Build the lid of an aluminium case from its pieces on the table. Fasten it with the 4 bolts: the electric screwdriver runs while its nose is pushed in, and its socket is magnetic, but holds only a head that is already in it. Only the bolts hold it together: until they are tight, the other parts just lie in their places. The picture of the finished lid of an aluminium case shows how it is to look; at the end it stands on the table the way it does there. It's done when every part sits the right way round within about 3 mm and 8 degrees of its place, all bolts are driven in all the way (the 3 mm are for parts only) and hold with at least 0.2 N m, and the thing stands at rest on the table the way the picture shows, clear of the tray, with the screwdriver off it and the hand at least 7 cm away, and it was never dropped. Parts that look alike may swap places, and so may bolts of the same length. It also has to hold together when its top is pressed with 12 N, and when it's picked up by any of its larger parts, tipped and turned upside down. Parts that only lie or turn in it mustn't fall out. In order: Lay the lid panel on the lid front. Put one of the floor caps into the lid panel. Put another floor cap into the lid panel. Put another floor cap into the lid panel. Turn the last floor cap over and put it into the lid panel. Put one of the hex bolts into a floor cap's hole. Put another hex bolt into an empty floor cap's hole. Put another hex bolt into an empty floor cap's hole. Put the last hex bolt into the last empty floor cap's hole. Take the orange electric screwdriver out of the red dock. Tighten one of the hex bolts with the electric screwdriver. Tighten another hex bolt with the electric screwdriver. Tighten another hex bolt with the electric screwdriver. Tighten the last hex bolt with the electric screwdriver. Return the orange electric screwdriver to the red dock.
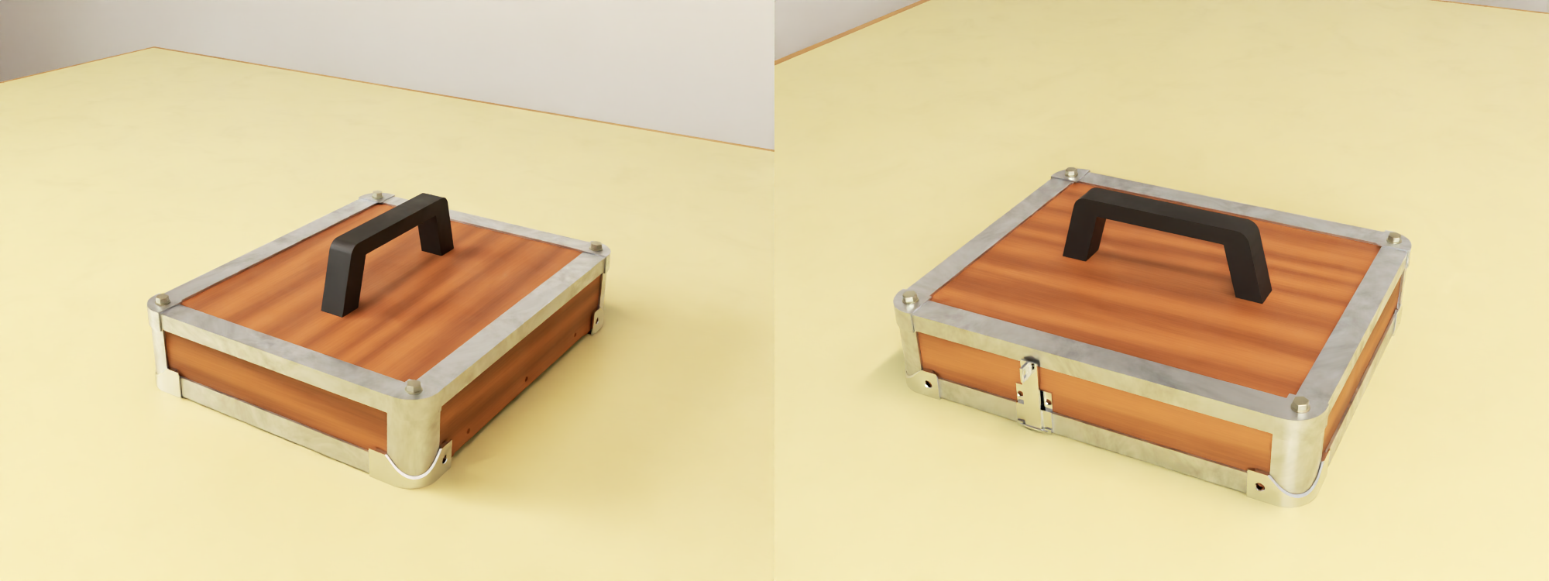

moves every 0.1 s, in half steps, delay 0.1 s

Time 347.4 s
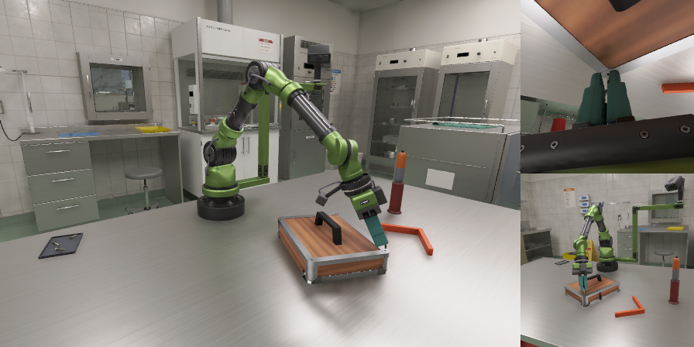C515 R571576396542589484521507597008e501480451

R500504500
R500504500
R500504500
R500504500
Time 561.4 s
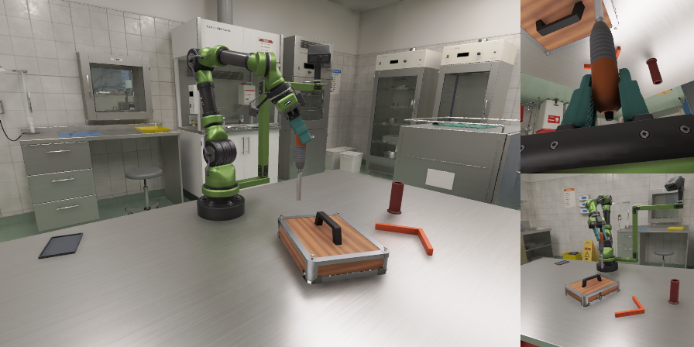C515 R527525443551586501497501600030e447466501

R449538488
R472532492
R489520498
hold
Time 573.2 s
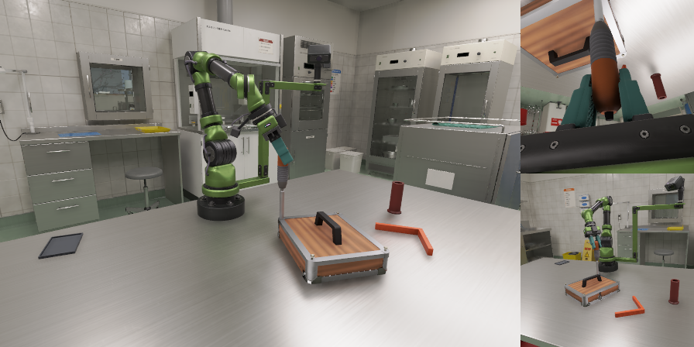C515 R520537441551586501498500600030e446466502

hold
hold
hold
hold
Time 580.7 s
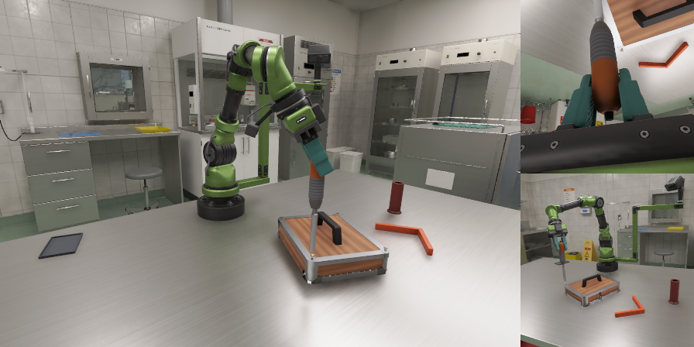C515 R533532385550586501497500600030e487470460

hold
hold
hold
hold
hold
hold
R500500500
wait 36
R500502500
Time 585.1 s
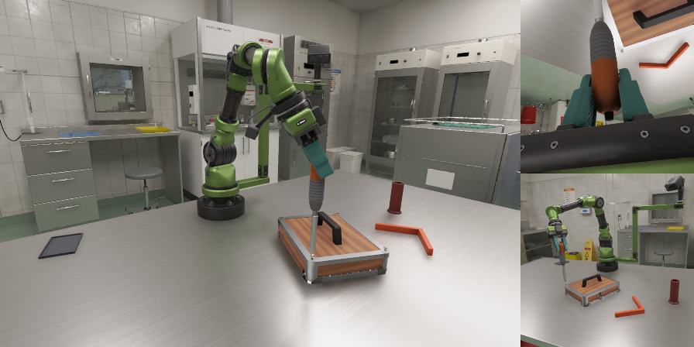C515 R533532386550586501498500600030e487470460

R500504500
R500508500
R500510500
R500508500
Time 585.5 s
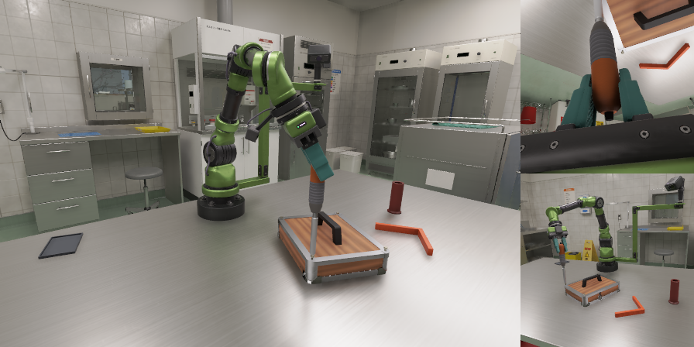C515 R533533386550586501498500600030e487470460

R500506500
hold
hold
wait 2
Re489498496
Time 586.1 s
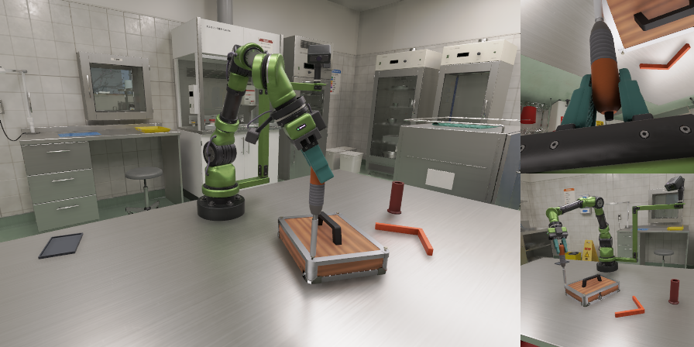C515 R533534386551586501498500600030e487470460

R500506500
R498510500
R500512500
R500510500
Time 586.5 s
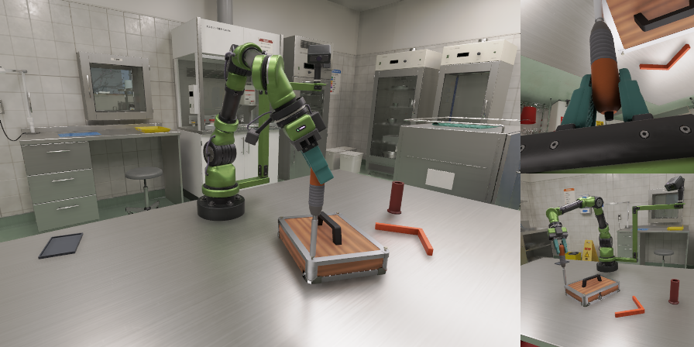C515 R533534386551586501498500600030e486470459

R500512500
hold
R502512502
R505512503
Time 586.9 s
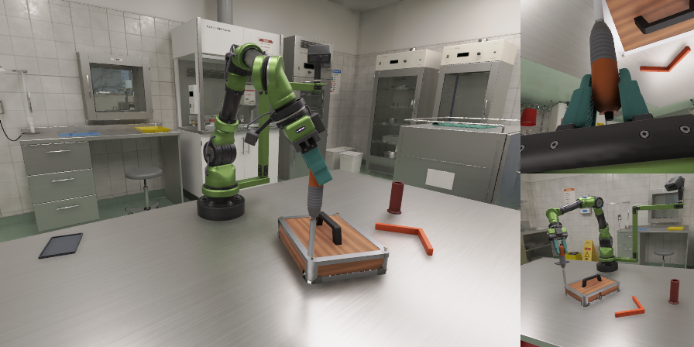C515 R532535385550587501498500600030e486470459

hold
hold
hold
hold
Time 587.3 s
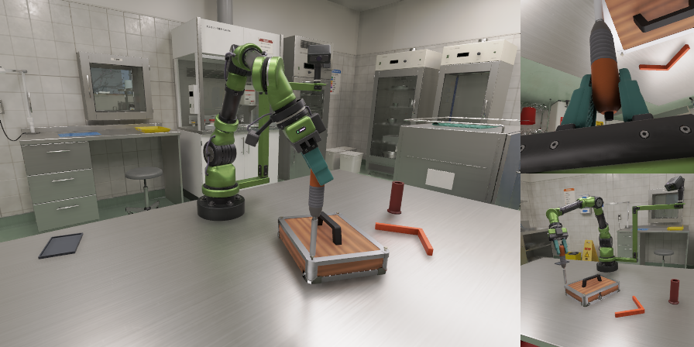C515 R533535386550586501498500600030e486470459

R500512500
R500512500
R500512500
R500512500
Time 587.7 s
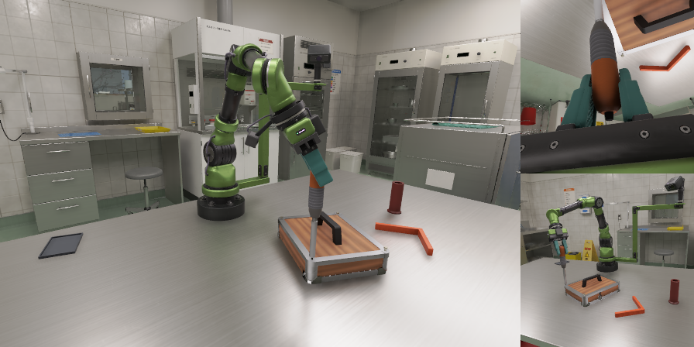C515 R533536386551586501498500600030e486470459

R500512500
R500514500
hold
hold
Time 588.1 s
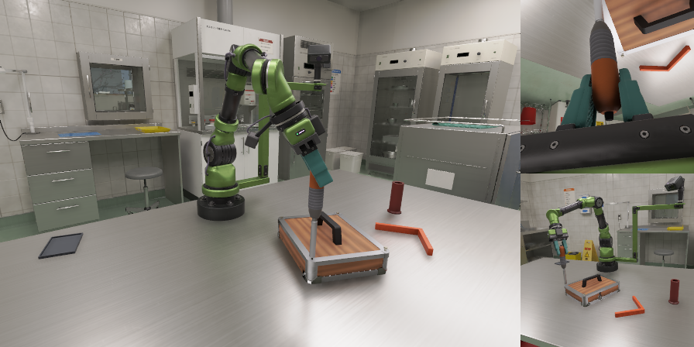C515 R533536386551586501498500600030e486470459

R502514500
R502516500
hold
R500514500
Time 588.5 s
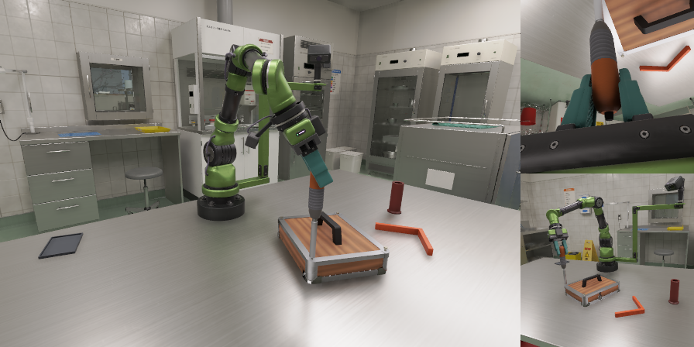C515 R533536386551586502498500600030e486470459

hold
R500514500
hold
hold
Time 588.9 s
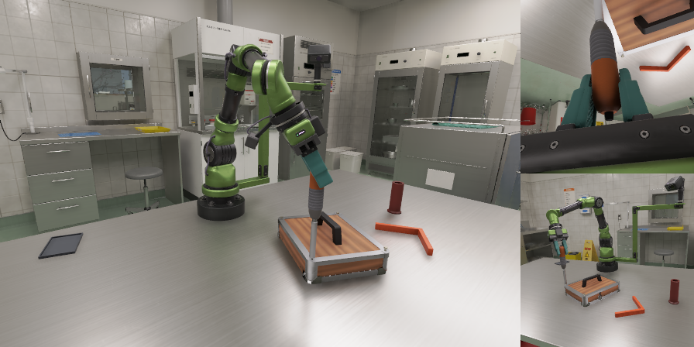C515 R533536386551586502498500600030e486470459

R500516500
hold
hold
hold
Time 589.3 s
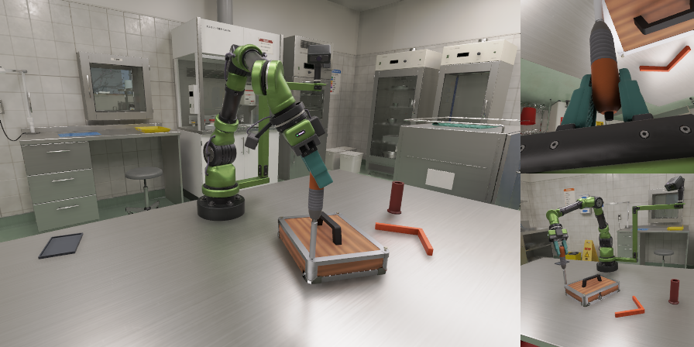C515 R533536386551586502498500600030e486470459

hold
hold
hold
hold
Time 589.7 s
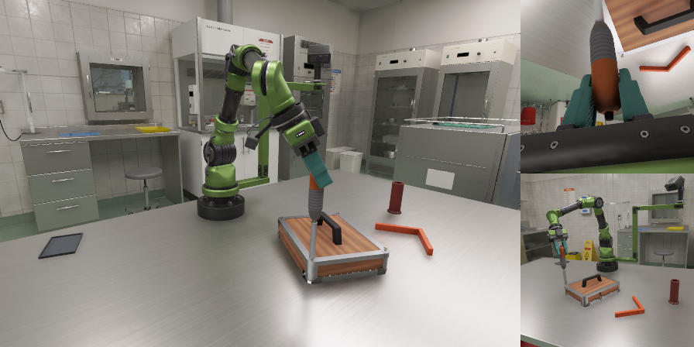C515 R533537386551586502498500600030e486470459

hold
hold
hold
R502514500
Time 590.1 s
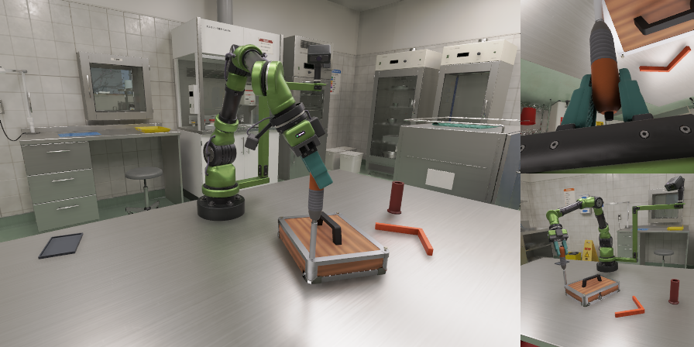C515 R533537386551586502498500600030e486470459

hold
R500514500
R500514500
hold
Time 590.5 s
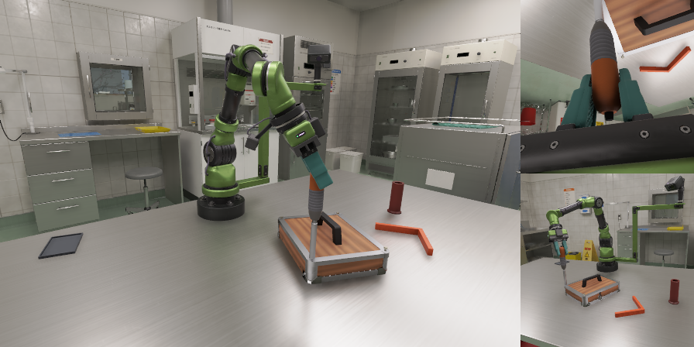C515 R533537386551586502498500600030e486470459

hold
hold
hold
hold
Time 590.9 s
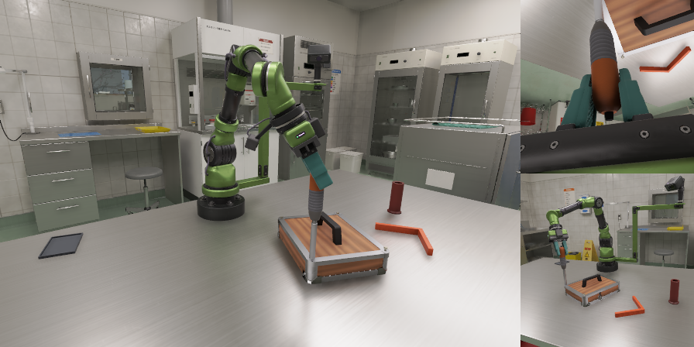C515 R533537386551586502498500600030e486470459

hold
hold
hold
R500512500
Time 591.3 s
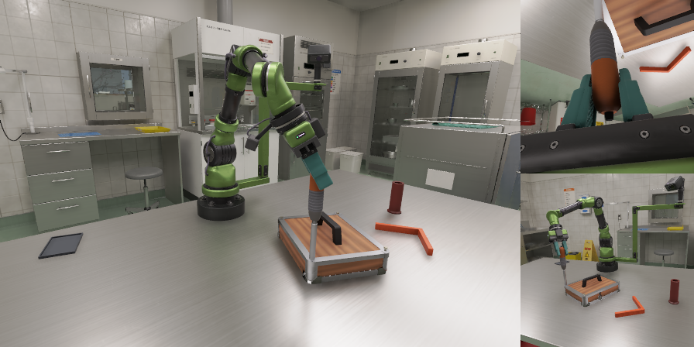C515 R533537386551586502498500600030e486470459

hold
R500514500
hold
hold
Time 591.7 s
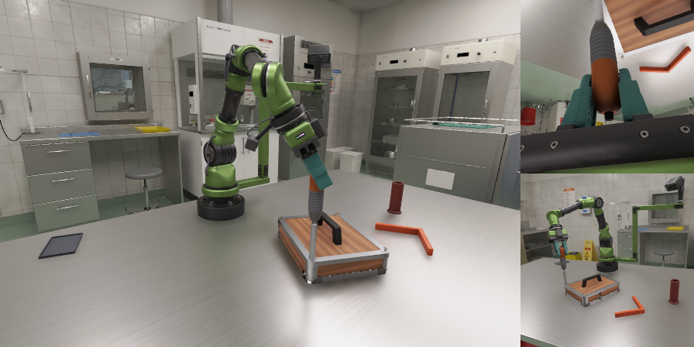C515 R533537386551586502497500600030e486470459

hold
hold
hold
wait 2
Re427494474
